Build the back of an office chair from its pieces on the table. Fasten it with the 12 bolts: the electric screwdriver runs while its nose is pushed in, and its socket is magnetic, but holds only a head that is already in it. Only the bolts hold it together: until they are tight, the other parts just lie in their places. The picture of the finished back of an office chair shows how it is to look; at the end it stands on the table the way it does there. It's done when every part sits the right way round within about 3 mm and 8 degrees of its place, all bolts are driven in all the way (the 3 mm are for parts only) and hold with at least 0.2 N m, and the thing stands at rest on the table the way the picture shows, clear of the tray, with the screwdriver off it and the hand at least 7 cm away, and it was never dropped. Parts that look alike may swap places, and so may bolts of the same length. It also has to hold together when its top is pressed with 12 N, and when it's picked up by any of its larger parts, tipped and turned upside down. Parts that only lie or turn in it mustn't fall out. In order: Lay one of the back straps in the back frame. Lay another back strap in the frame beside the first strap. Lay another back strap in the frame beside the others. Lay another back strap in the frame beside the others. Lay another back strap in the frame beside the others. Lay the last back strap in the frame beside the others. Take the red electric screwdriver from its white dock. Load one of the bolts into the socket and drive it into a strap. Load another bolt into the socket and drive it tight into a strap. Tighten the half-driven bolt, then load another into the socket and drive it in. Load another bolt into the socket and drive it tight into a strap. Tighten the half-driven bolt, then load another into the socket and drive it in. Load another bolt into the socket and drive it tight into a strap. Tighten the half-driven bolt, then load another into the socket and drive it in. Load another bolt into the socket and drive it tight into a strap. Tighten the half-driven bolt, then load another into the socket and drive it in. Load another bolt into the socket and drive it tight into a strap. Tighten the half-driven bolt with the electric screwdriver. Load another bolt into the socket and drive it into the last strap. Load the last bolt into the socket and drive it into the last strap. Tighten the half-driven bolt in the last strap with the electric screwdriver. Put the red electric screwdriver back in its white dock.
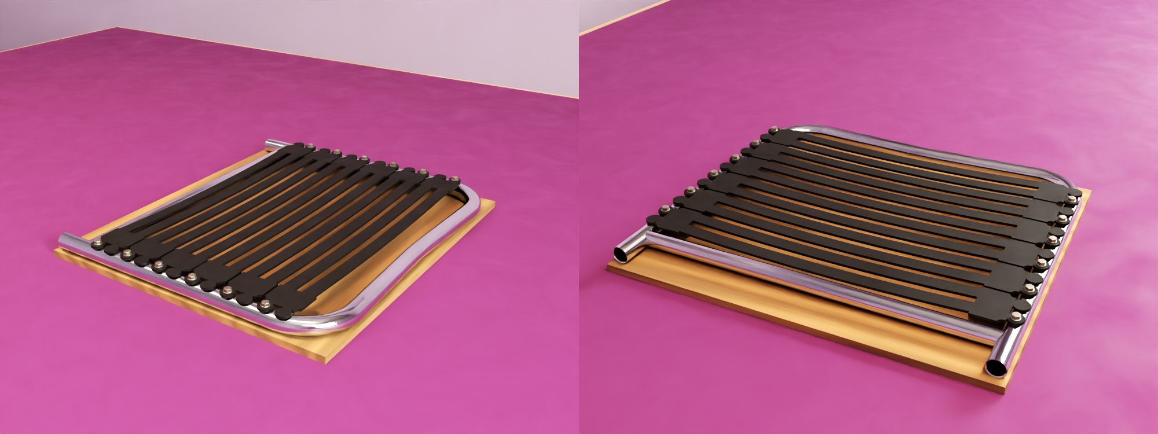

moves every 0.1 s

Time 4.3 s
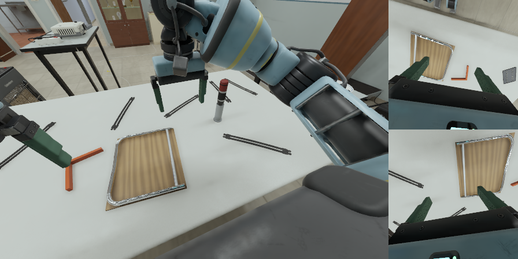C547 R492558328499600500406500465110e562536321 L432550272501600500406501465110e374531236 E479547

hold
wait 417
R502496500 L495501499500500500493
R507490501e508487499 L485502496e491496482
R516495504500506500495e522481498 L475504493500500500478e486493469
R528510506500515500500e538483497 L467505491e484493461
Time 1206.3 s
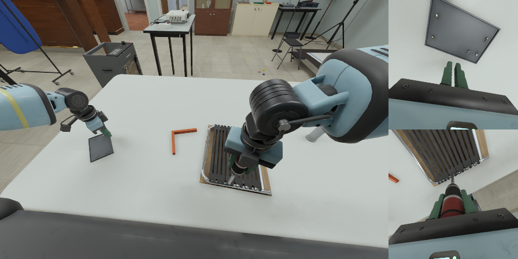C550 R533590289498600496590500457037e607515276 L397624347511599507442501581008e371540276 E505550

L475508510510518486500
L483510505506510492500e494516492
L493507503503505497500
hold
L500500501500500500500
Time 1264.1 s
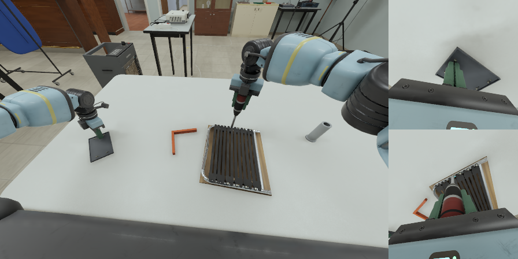C550 R550594361498600497591500458037e582532292 L382632350489598486580500441002e381550286 E505550

hold
hold
hold
hold
hold
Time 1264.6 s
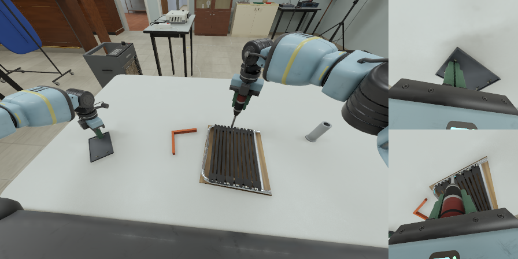C550 R550594361498600497591500458037e582532292 L382632350489598486580500441002e381550286 E505550

hold
hold
R500500500
R500499500
hold
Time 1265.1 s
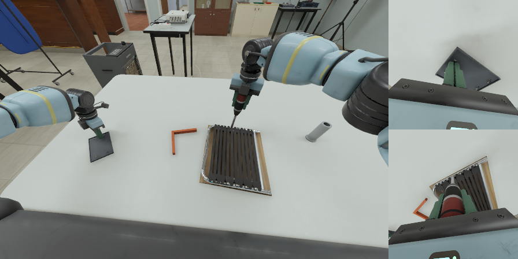C550 R550593361498600497591500458037e582532292 L382632350489598486580500441002e381550286 E505550

hold
hold
hold
hold
hold
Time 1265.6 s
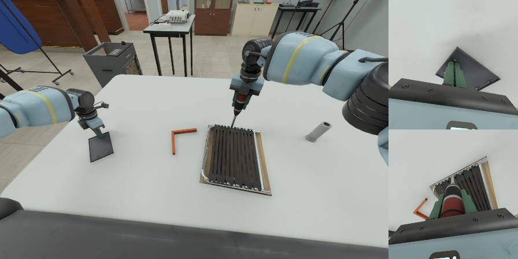C550 R550593361498600497591501458037e582532292 L382632350489598486580500441002e381550286 E505550

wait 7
R500500500500498500500
R500499500500496500500
R500498500
R500496500
R500495500
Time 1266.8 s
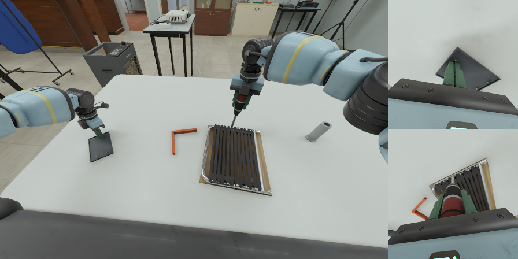C550 R550593361498600497592501461037e582532292 L382632350489598486580500441002e381550286 E505550

R500494500
R500495500
R499497500
hold
hold
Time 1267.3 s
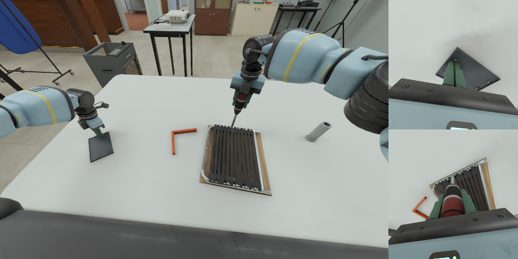C550 R550591361498600497592501461037e582531292 L382632350489598486580500441002e381550286 E505550

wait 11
R500499500
hold
R499495497 L501495500501501499500
R498487492 L505485499502503498500
R495485480 L517481497506509495500e484485486
R492491465 L536486492511517490500
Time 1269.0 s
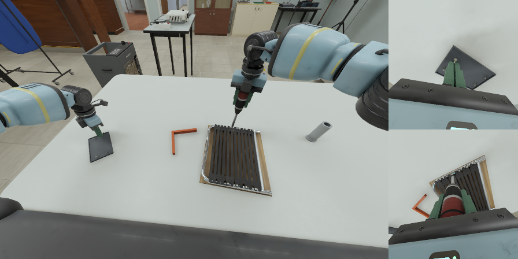C550 R549588357498600497592500461037e586527290 L385628349492599491576500435002e378546282 E505550

R490497456 L550493489514524484500
R489498452499501500500e528486485 L557498488515529479500
R488498452 L558501488514532475500
R488498452 L558501486512534472500e490511485
R488498454 L556500485509534470500
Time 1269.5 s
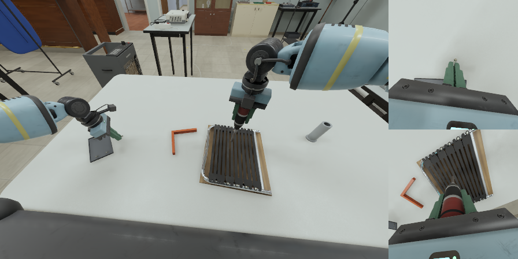C550 R543587332498600497592500460037e600521282 L415626342532594510532499405002e368548271 E505550

R489499454499501500500 L555499484506534469500
R489499454e511490490 L554498482502534469500
R488499452500501500500 L556497480498534469500
R488498451 L556496479494533471500
R489498451499501500500 L555497478492530474500e541529534
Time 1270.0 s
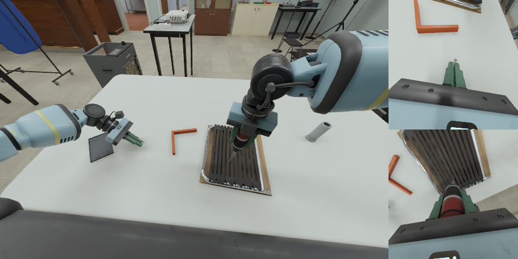C550 R537587306498600497591500459037e607516277 L444625332574562475469499405002e377562279 E505550

R489499455e501491495 L553496479491525479500
R491502462 L552498480493518486500e536526519
R493504472 L551499481496510493500
R496507484 L552501482498504497500
R498508494 L551502485
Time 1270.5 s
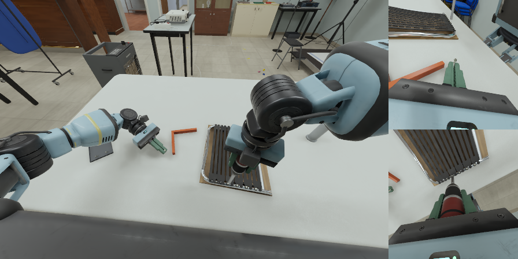C550 R532588289498600497591500458037e606513276 L472623321575540448443500418002e394573289 E505550

L549502486
L543500488e515503507
L529498491
L517496495
hold
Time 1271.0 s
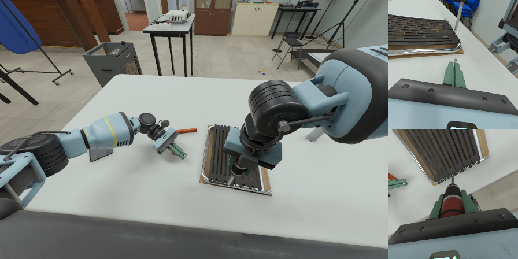C550 R532590288498600496591500458037e606514276 L492623315575540448443499418002e401575292 E505550

L502499500
L500500500
hold
hold
R500499500
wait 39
R500500501
R500502502
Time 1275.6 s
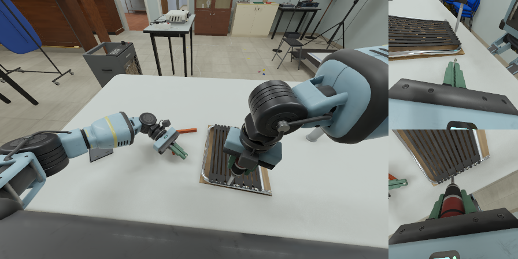C550 R532590289498600496591500458037e606514276 L492623315575540448443500418002e401575292 E505550

R500503502
R500503502
R500502501
R500502500
R501503500
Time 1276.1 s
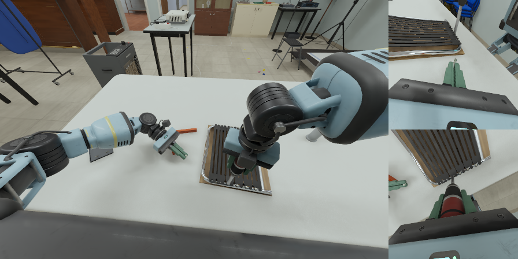C550 R532592289498600496591500458037e606515277 L492623315575540448443500418002e401575292 E505550

R501504500
hold
R500503500
hold
R500503500
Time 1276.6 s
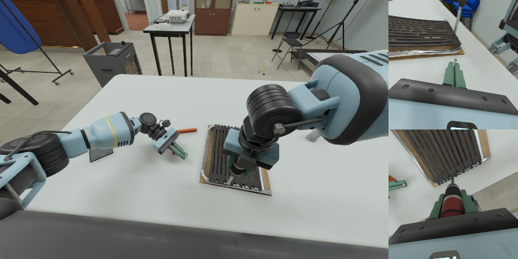C550 R532592289498600496591500458037e606515277 L492623315575540448443500418002e401575292 E505550

hold
R500503500
R500503500
hold
hold
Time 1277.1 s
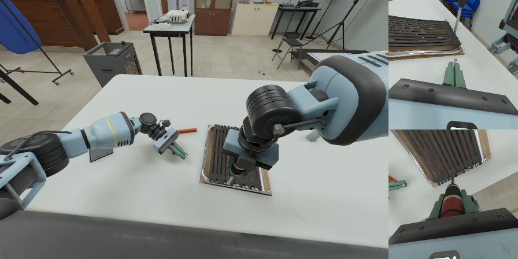C550 R532593289498600496591500458037e606516277 L492623315575540448443500418002e401575292 E505550

hold
R500503500
hold
hold
hold
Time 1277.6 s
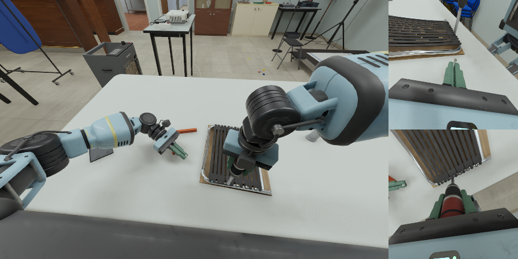C550 R532593289498600496591500458037e606516277 L492623315575540448443500418002e401575292 E505550

R500503500
hold
hold
hold
hold
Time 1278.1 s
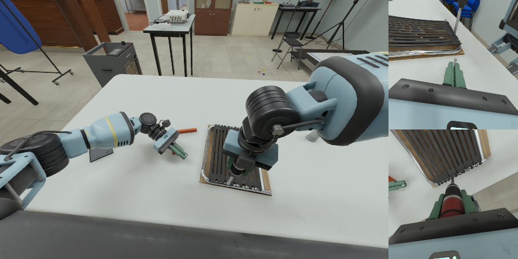C550 R532593289498600496591500458037e605516277 L492623315575540448443500418002e401575292 E505550

hold
hold
hold
R500503500
hold
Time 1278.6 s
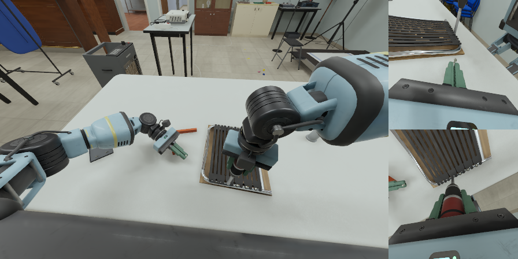C550 R532593289498600496591500458037e606516277 L492623315575540448443500418002e401575292 E505550

hold
hold
hold
R500503500
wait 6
R500501500
R500499500
R500499500
hold
hold
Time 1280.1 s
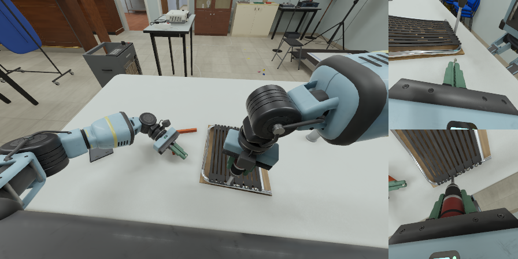C550 R532593289498600496591500458037e606516277 L492623315575540448443500418002e401575292 E505550

hold
hold
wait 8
R500500500500499500500
R500500500500497500500
R500499500500497500500
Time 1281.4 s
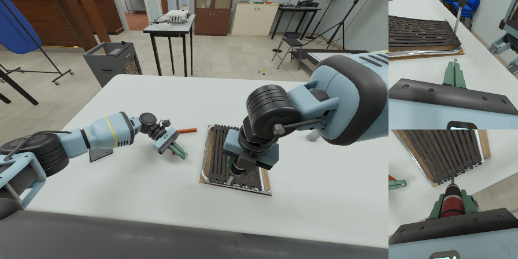C550 R532593289499600496592500460037e606516277 L492623315575540448443500418002e401575292 E505550

R500498500500498500500
R500496500
R500494500
R500494500
hold
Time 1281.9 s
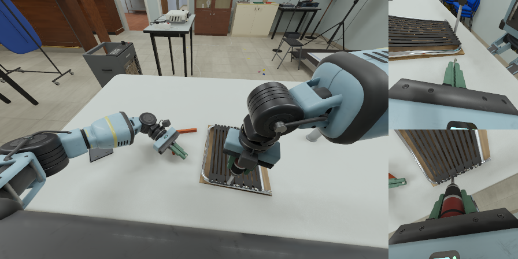C550 R532591289499600496592500461037e606515277 L492623315575540448443500418002e401575292 E505550

hold
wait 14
R499496501
R495487503500499500500
R487480508500497500500
R474483517500492500500e475491511
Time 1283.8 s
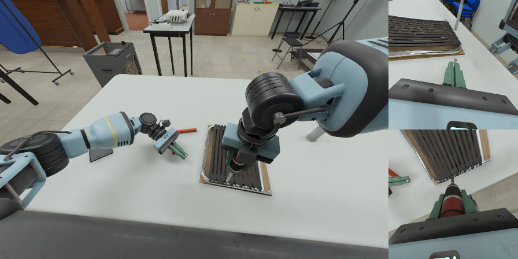C550 R530587291499600496593500463037e604513277 L492623315575540448443500418002e401575292 E505550

R463489523500487500500
R459491526500484500500
R459492525500482500500
R461492524501481501500
R462493523501482501500
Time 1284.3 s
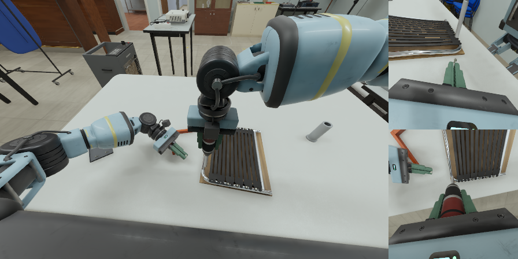C550 R509582304500600496600500492037e583514287 L492623315575540448443500418002e401575292 E505550

R462493524501484501500
R464494523500487500500
R473498517501492500500
R483501510501496501500
R493501504
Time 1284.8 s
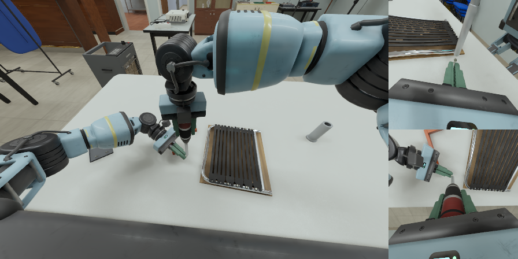C550 R493581314500600496599500513037e566517291 L492623315575540448443500418002e401575292 E505550

L500499500
hold
hold
hold
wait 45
R500500500
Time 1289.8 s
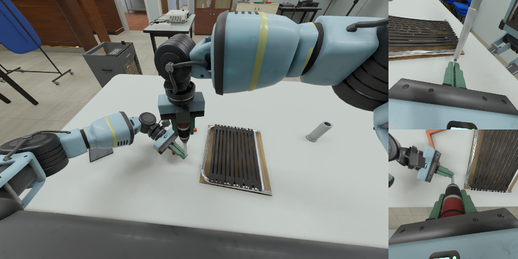C550 R493581314500600496599501513037e565517291 L492622315575540448443500418002e401574292 E505550

R500502500
R500504499
R500505499e499499500
R499504500500502500500
R499501500500509500500
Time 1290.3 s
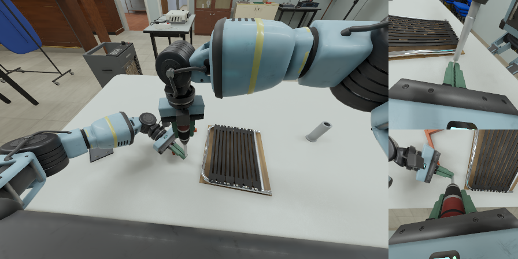C550 R492583314500600496599500510037e565518291 L492623316575540448443499418002e401575292 E505550

R499501500500516500500
R499500500500519500500
R499500500500519500500
R499500499500519500500
R499500499500519500500
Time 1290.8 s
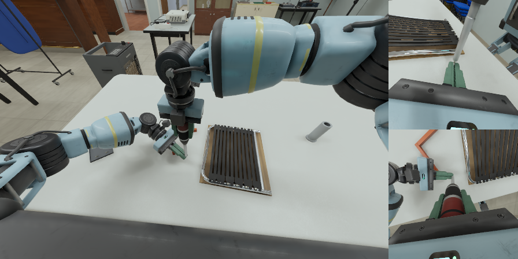C550 R492583314499600497597500475037e565517291 L492623315575540448443500418002e401575292 E505550

R499500500500519501500
R499499500500519501500
R499499500500519500500
R499499500500518500500
R499499500500518501500
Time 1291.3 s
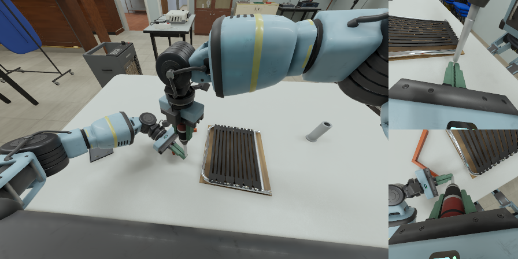C550 R492584314498600497583500444037e564515290 L492623316575540448443500418002e401575292 E505550

R500499500500519501500
R500499500500519500500
R499499500500519500500e498493497
R499499500500519500500
R499499500500516500500
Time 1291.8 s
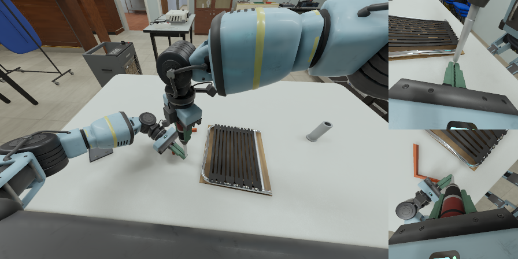C550 R492583314497600498558500418037e564511289 L492622315575540448443500418002e401574291 E505550

R500498500500509500500
R500499500
hold
hold
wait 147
L500501500500500500514
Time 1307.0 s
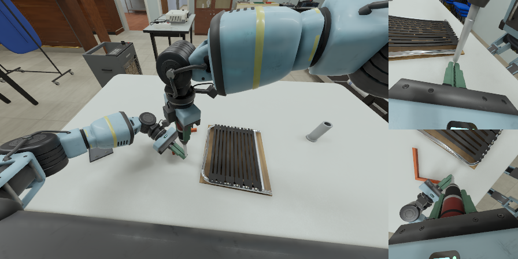C550 R491583314497600498554500416037e564511289 L492622315575540448443500418002e401574291 E505550

L500501500500500500507
L500500499
hold
R500497500
R500492500
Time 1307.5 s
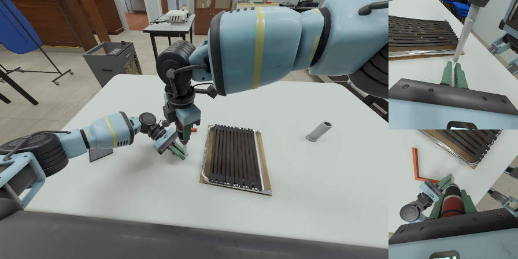C550 R491583314497600498554500416037e564511289 L492622315575540448443500418008e401574291 E505550

R502488498 L497500500500500500492
R509490493 L486500501
R517496487500497500500 L473499501501500501500
R525501482500491500500 L460499501502501503500e478489491
R529504478500486500500 L452500500504503506506
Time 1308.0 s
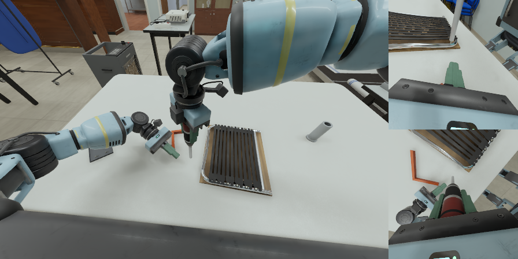C550 R498580309497600498559501419037e572508287 L481623316574542448443500418000e394572289 E505550

R529505478500484500500 L448501500507505510500
R527505479499484500500 L446503500510507513507
R525504481499484500500 L445502502512508515500e477474491
R525504482499483500500 L444502502514508517505
R527504481500483500500 L444502503516509518500
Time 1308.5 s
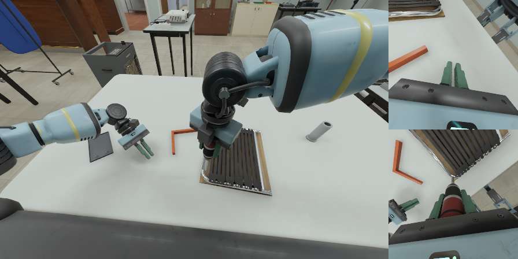C550 R513584298497600497580501441037e587509284 L452623316555568451434500425008e381561283 E505550

R527505481500485499500 L444502503517509518500
R523508482500488499500e520501492 L444502504518509518500
R518509486499491500500 L444501505518510517505
R510509493 L444501505518510516500
R504508498500499500500 L443501505518509515500
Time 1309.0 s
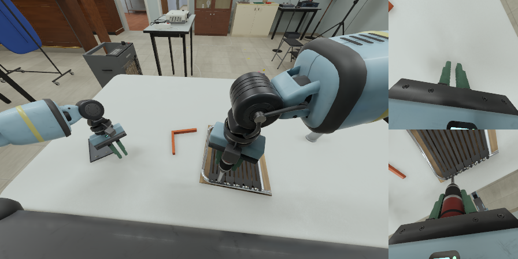C550 R523589291498600496591501458037e598512280 L422625319522594472422500438013e369552272 E505550

R500504499 L445500505517508513500e480488471
L447500505516507511503
R500499500 L451501504514506509500
L457503503510504507500
L471506503506502504500
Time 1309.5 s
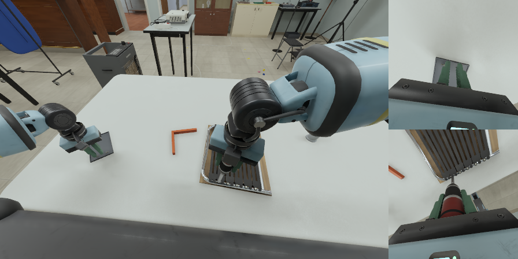C550 R524590291498600496591501458037e598512281 L395625322502600497415501448016e360548257 E505550

L484508502503501502500
L494505500
hold
hold
hold
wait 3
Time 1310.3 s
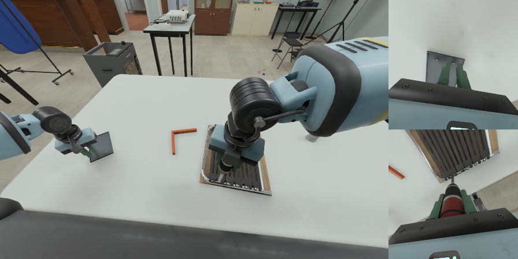C550 R524590291498600496591501458037e598512281 L390627322500600500414500449016e359548256 E505550

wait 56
R500500500
R500500501
R500500501
R500500500
hold
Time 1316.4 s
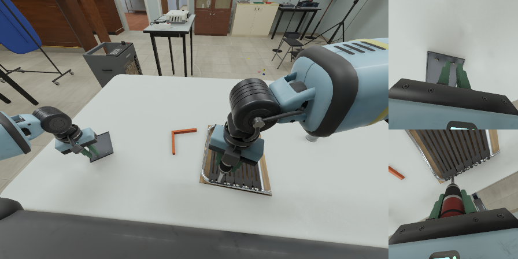C550 R524591291498600496591501458037e598513281 L390627322501600500414500449016e359548256 E505550

R500501499
R500501500
R500501500
hold
hold
R500499500
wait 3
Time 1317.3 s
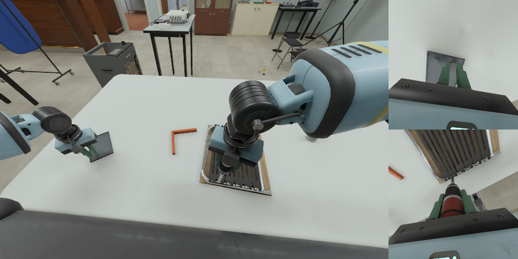C550 R524591291498600496591501458037e598513281 L390627322501600500414500449016e359548256 E505550

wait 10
R501499501
R502499501
hold
R500500499
R500501499
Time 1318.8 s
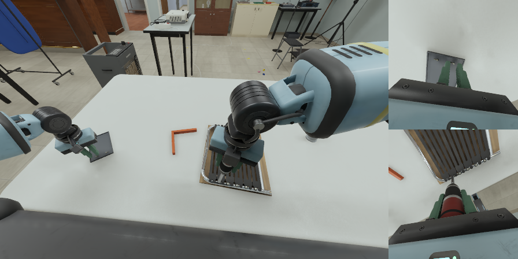C550 R524592291498600496591501458037e598513281 L390627322500600500414500449016e359548256 E505550

R500502500
R500502500
R500503500
R500504500
hold
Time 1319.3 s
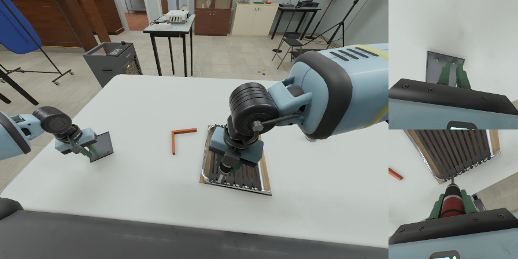C550 R524592291498600496591501458037e598514281 L390627322501600500414500449016e359548256 E505550

R500503500
R500503500
hold
R500503500
hold
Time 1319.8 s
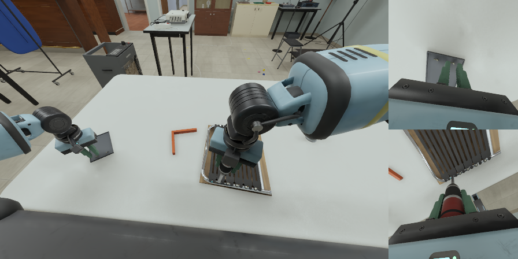C550 R524593291498600496591500458037e598514281 L390627322501600500414500449016e359548256 E505550

hold
hold
hold
hold
hold
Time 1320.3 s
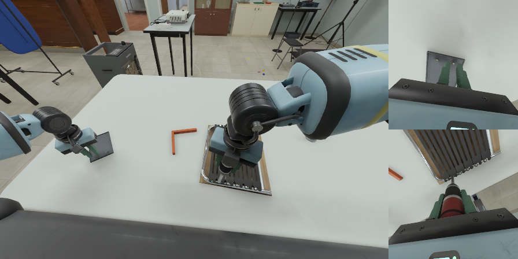C550 R524593291498600496591500458037e598514281 L390627322501600500414500449016e359548256 E505550

R500501500
R500500500
R500500500
hold
hold
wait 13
